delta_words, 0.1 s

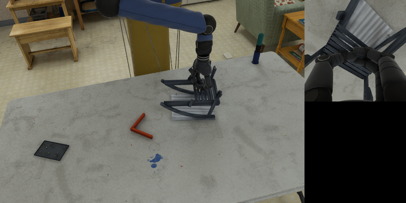R 197 892 1096, 0 100 0, -52 0 85, 0, tips 0 -6 158, 15 4 159, -15 6 159. Base. Camera 1038, -5 66 75, 100 7 0

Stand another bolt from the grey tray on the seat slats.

R right 39 down 1 away 15 ccw 3t500502499i500499500m500498499 B500500500
